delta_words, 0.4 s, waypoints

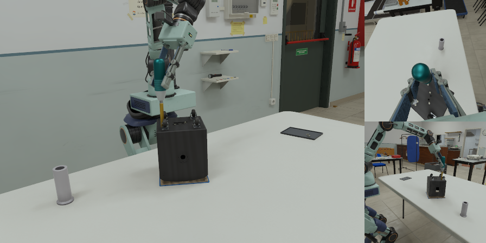R -70 139 913, -37 82 -45, -78 0 63, 35. Base. Camera 1216, -1 28 96, 100 5 0

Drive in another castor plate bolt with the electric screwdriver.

R down 2 near 1 tipaway 0 close 10 B500500500
